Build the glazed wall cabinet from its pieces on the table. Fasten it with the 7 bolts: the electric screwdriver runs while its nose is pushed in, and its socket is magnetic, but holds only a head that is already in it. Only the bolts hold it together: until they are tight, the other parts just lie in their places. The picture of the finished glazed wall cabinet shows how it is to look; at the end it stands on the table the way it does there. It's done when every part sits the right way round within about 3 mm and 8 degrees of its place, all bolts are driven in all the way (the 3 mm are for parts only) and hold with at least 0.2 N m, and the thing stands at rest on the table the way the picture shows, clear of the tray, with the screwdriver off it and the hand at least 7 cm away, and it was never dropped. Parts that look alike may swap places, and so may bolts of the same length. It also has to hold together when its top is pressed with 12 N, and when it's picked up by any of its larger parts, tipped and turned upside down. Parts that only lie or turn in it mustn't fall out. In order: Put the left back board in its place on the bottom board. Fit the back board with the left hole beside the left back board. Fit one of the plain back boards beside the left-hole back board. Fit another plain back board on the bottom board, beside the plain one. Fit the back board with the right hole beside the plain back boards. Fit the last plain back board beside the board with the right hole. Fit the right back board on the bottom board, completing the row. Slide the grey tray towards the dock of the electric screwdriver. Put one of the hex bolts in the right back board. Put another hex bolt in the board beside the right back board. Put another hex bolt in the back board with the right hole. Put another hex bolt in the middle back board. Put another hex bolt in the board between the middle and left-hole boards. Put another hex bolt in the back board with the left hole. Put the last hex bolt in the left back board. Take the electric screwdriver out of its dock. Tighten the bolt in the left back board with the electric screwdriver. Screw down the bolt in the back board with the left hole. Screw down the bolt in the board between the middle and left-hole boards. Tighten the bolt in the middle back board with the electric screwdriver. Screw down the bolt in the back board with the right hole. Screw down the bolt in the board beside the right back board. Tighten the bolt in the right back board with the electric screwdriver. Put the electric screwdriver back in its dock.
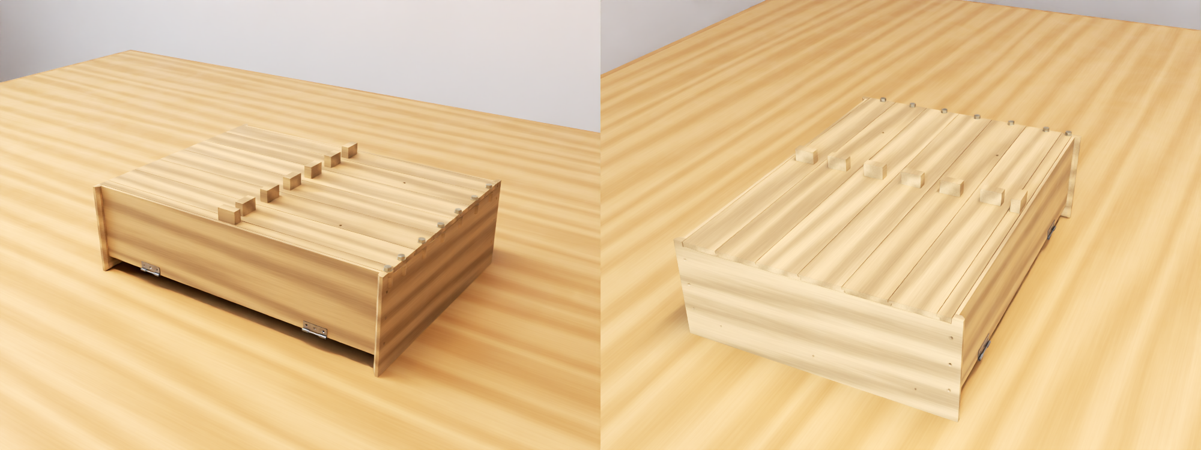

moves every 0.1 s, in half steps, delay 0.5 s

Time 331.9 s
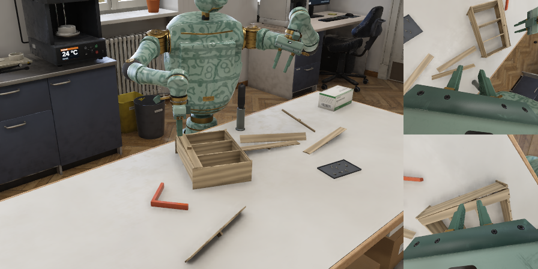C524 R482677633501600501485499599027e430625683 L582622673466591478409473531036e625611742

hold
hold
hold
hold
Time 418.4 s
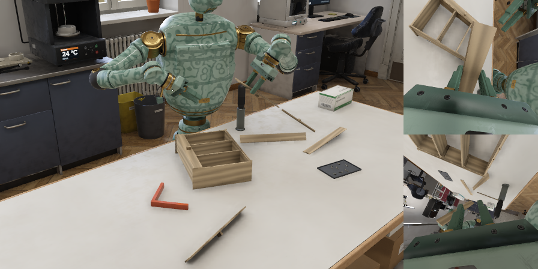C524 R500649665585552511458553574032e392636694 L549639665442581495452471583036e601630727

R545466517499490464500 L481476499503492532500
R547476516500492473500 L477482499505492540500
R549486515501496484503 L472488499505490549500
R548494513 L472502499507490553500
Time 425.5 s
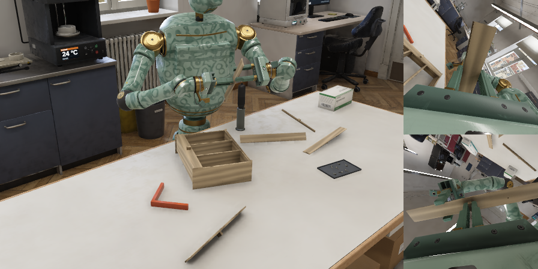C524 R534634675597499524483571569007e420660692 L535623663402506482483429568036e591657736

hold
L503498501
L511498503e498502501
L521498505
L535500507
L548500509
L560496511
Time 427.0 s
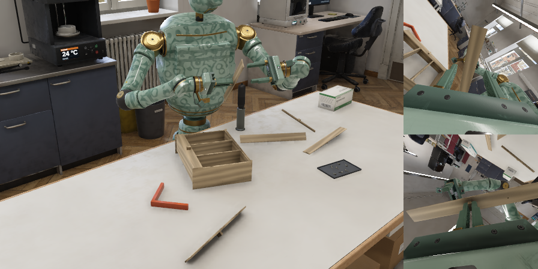C524 R534635674597503523482570569007e419659691 L551623667402508481481429568061e599654740

R453550441508522559500 L549564542512500446500e534472527
R452550439508522559500 L554562542512500444500
R452550442507522557500 L554562542512498444495
R450550443507522557500 L554560544512498446500
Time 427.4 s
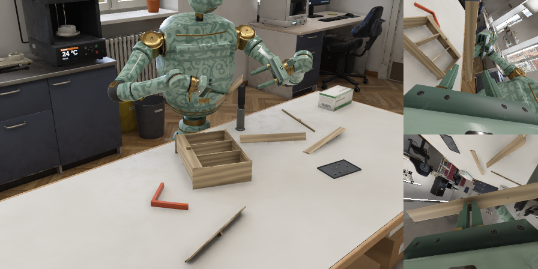C524 R527644665594532513470559575007e412646686 L558634672409537482460434563055e608650745

R448548444506522560500 L554558544512498446500
R448548444508522559500 L554560544514498445500
R451546445507520557500 L554558542513498448496e515484515
R455542449507520553500 L550550539511500451500
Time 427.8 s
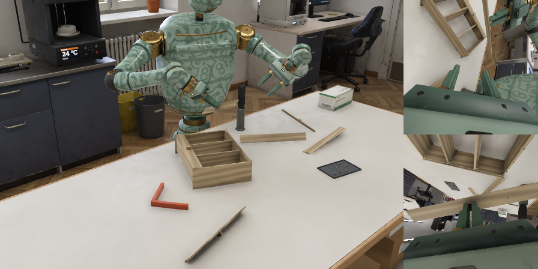C524 R516657650570571502461536585007e414630679 L570649682435574486433452557045e619642753

R462534457504518547500 L544542536510500459500
R470524468504512538500 L534532527507500467500
R480516479502508526500 L523522517506498477500
R491510491502504512500 L509510509
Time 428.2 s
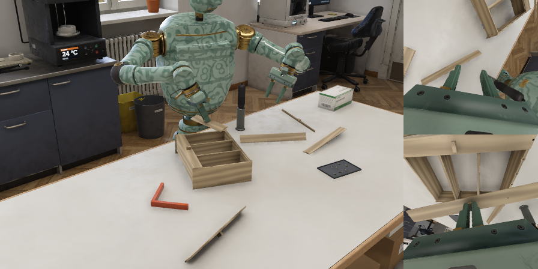C524 R505668637535594499465515593007e425622674 L582663691469595493418477552041e623637758

L501502502501500497503
L500498500
L500498500500500500496
hold
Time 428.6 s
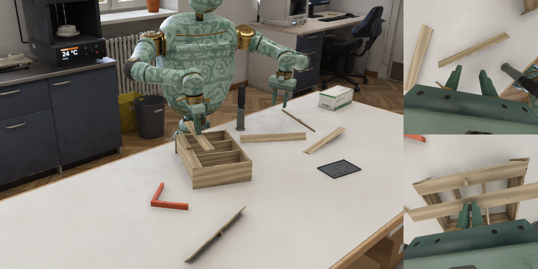C524 R497674629507600500473502596007e435619671 L590671697495600498414497551041e625636760

hold
hold
hold
hold
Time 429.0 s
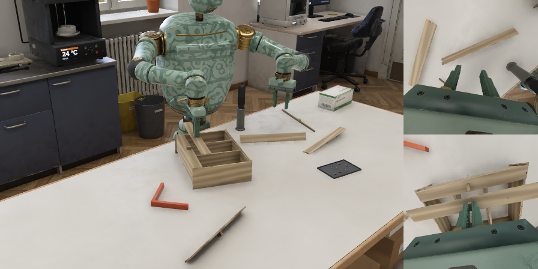C524 R496675628501600501475499597007e438619671 L591672698500600499414500550044e625635760

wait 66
R498506501
R499524503
R501538502
R503542501
R503536501
R502526504
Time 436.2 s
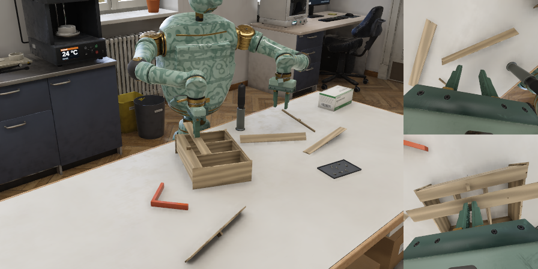C524 R496675628501600501475499597007e438619671 L591672698500600499414500550040e625635760

R501514502
R500506500
R500502500
hold
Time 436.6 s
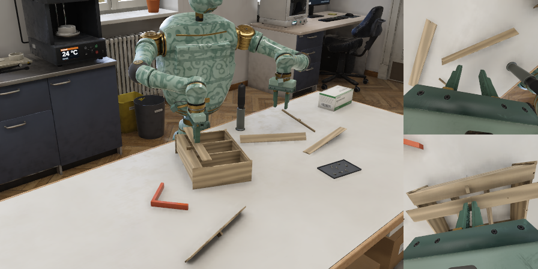C524 R497682628501600501475499597007e438622672 L591672698500600499414500550040e625635760

hold
hold
hold
hold
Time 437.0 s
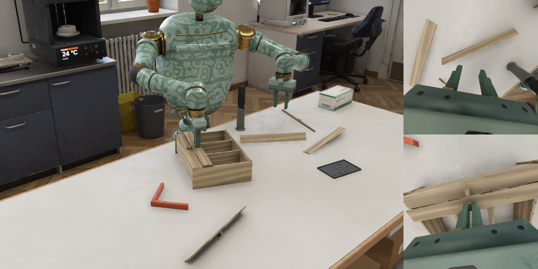C524 R497686628501600501475499597007e439625672 L591672698500600499414500550040e625635760

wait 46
R499502503
R499504503
R501504502
R500504500
R500504500
R498504501
hold
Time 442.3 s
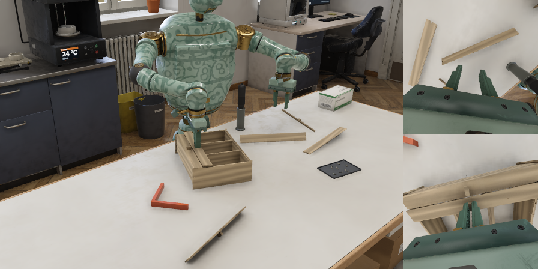C524 R497687628501600501475499597007e439625672 L591672698500600499414500550040e625635760

R498500501
hold
R500500500
hold
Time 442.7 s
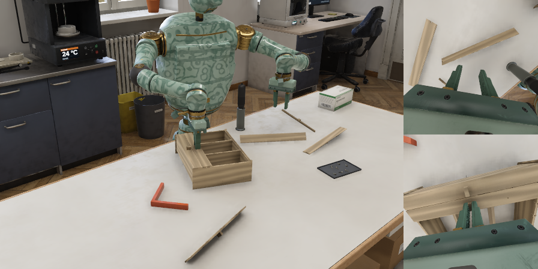C524 R497688628501600501475499597007e439626672 L591672698500600499414500550040e625635760

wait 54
R501500502500500500515
hold
hold
hold
hold
hold
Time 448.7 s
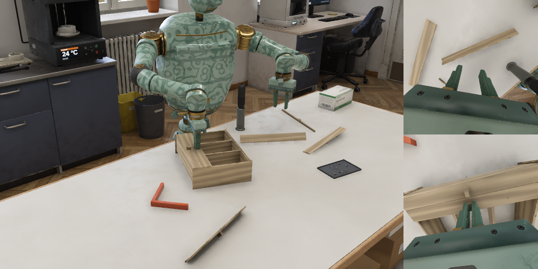C524 R497688628501600501475499597008e439626672 L591672698500600499414500550040e625635760

hold
hold
R498498501
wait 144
R500490500 L494500501500506500504
R500478500 L486502498500516500500
R496460505e489472497 L477504494500526500500
R487446514500498500500 L468508490500536500500e481522476
R473448530500492500500 L460510489500546500500
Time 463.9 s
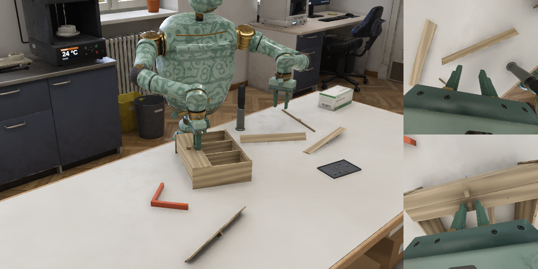C524 R497688628501600501475499597022e439626672 L591672698500600499414500550040e625635760

R454464554500486500500 L453512488500554500500
R440478570500482500500 L451512487499556498500
R434484577503480501500 L450512486499558498500
R438486575503480501500 L452512487500556500505e474514471
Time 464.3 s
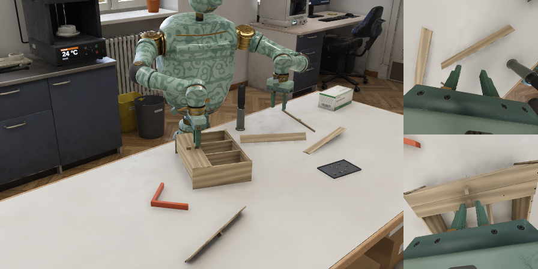C524 R496682629501600501474500597022e438623672 L588673697500600500422500562044e624636758

R446486569503482501500 L458512488500550500500
R455488557503484501500 L466508491500542500500
R464490544503488501500 L472506494498532501497
R475494526 L481504499498520501500
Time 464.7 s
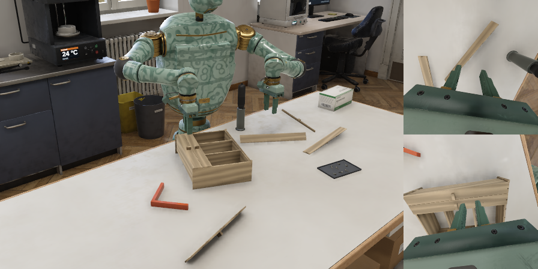C524 R485675643501600500463500593022e419618675 L576676694500600500457500590044e616643750

R489498513500498500500
hold
hold
L500498500
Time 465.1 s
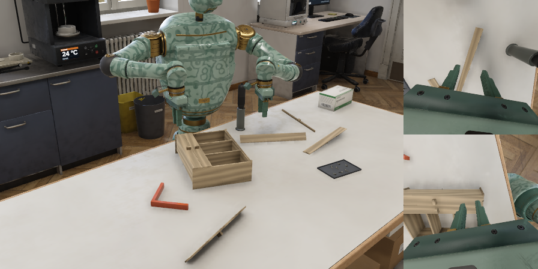C524 R476673654501600501453500588022e409617679 L569678692500600500485500599049e613644746

hold
hold
hold
hold
hold
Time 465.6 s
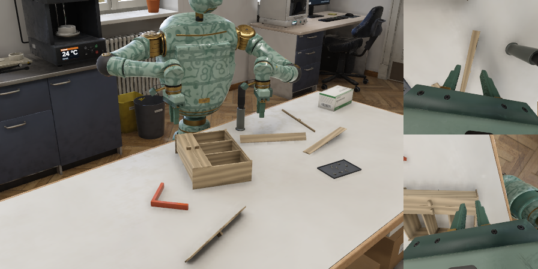C524 R474672656501600501451500587022e405616681 L568678691500600499491500600046e611646745

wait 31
L500500500
L500512500
L500528500
L501550502
L499570503
L499580503
L499584503
L501576502
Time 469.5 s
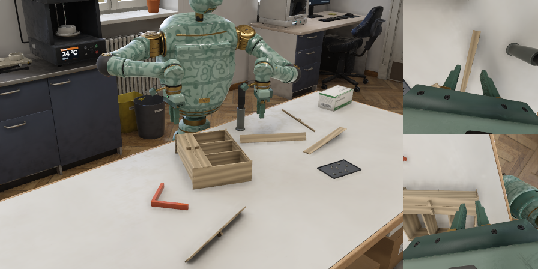C524 R474672656501600501451500587022e405616680 L568681691500600500491500600046e610648746

L501564502
L501548502e475532517
L500534500
L500518500
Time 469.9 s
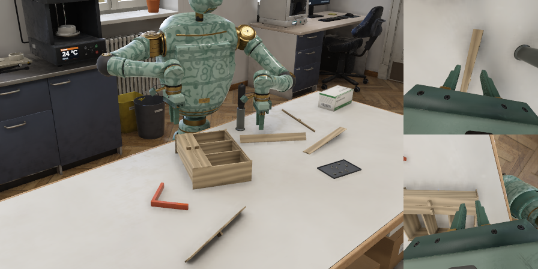C524 R474672656501600501451500587022e405616680 L567695691499600500491500600046e606657750

hold
hold
hold
hold
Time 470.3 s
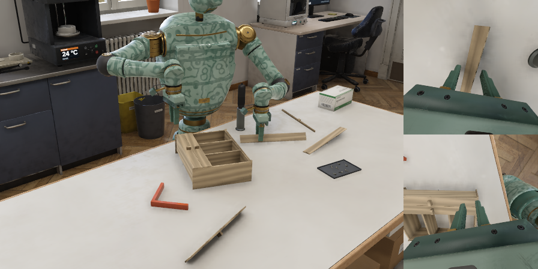C524 R474672656501600501451500587022e405616680 L568708691499600500491500600046e600667755

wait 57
L498498501500500500460
L498498501500500500460
L500500500500500500475
L501500502
R500498500500500500504
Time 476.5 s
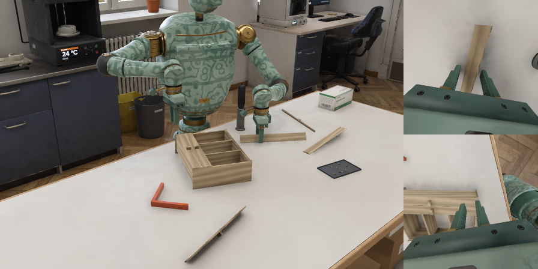C524 R474672656501600501451500587022e405616680 L568709691500600499491500600046e599667756

R507496501502500495500 L500492500
R517490502502500487500 L500478500
R529484503501502477500 L498458496500498500500
R541480501501504468500 L497440495501496502500
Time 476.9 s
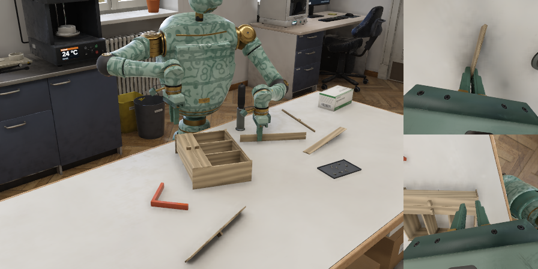C524 R473672656501600501451500587022e405616681 L568709691500600500491500600004e599667756

R551476503503504458500 L488430481500486504500
R559472501504504451503 L481426463498470510500
R564468501503506449500 L472428447497456515500e494460449
R565464500504506446505 L467432436496448518500
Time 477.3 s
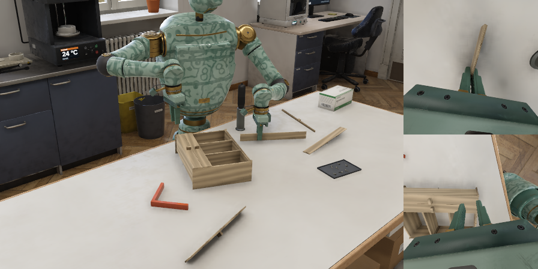C524 R476671656507600502452502588026e404617681 L568706691500600500491500600004e601665754

R566462501503506444500 L463434434496446518500
R566462501503506444500 L462432432496444518500
R566460501504504446500 L463432434494444519500e474470455
R564458502504504446503 L464434435493444517500
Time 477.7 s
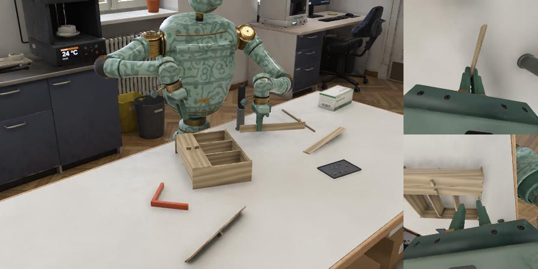C524 R486667656533594503456513589026e401620683 L565693687496600499479501598004e604658748

R566460501503506444500 L467438436493444517500
R566458501503506444500 L467436433494444519500
R567466499504506451500e524548503 L468436431494444519500
R567476499504504460500 L468436431493442517500
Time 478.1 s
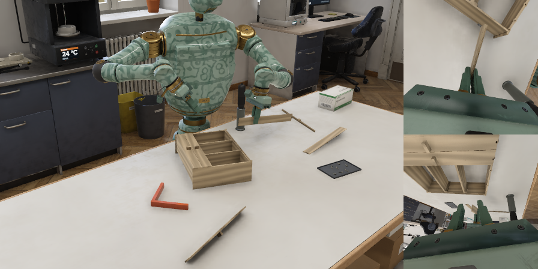C524 R502658656570571503469527591031e398628686 L557677671484598492438497579004e598648734

R564488501501504472500 L468440435493446517500
R557500502500502487500 L472446442495452516500e463472472
R547506500 L478454453496460513500
R537506501 L483466464496468509500
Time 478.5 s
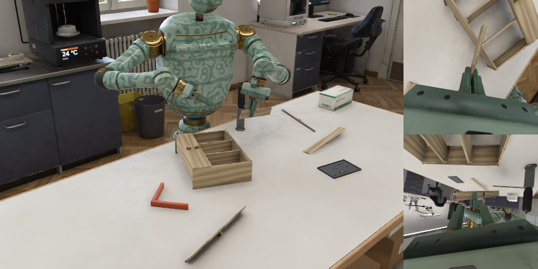C524 R514650656590544501482533593034e400635688 L551666659477596481415490552004e594642728

R522504502 L489480479496482505500
R510500502 L495490494498492501500
hold
L501500502500500500500
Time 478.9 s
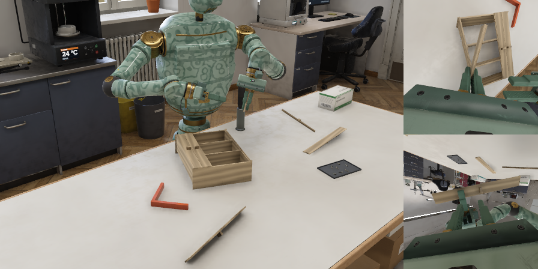C524 R528648656597524500491535593034e410644685 L543652644475591468403478512004e584633719

R499500503
hold
hold
hold
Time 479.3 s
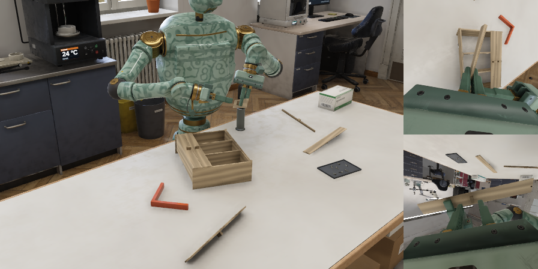C524 R532649656597524500492535593034e413644685 L541648640476590464403475501004e583631718

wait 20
R503500501500500500488
R511504503
R521506505
R525508505
R525508505
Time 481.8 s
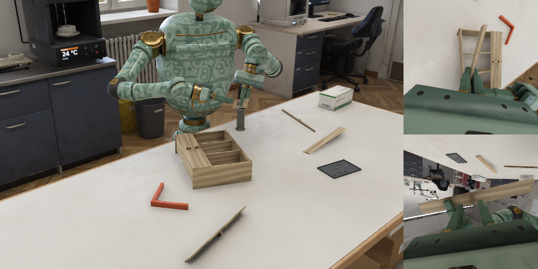C524 R532649656597524500492535593034e413644685 L542648640476590464403475501004e583631718

R522506504
R519504501
hold
hold
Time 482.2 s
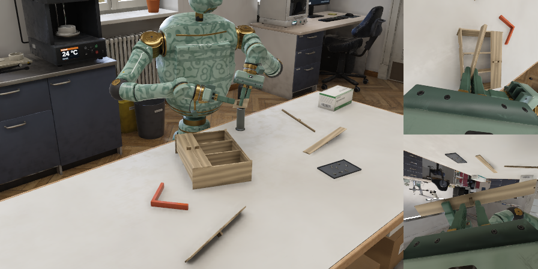C524 R536650656597524500492535593022e416645684 L542648640476590464403475501004e583631718

hold
R498498501500500500478
hold
hold
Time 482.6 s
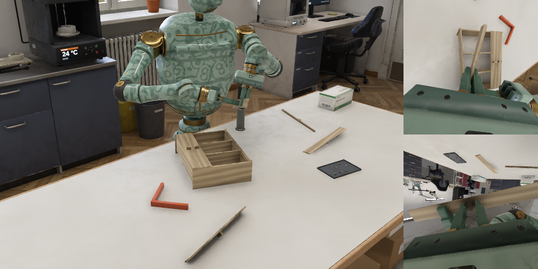C524 R540651656597524500492535593022e419646683 L542648640476590464403475501004e583631718

hold
hold
hold
hold
hold
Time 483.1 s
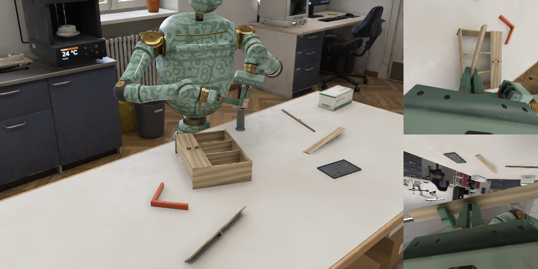C524 R540651656597524500492535593007e419646683 L542648640476590464403475501004e583631718

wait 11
L500498500500500500522
hold
hold
hold
hold
hold
L502494504
L504486507
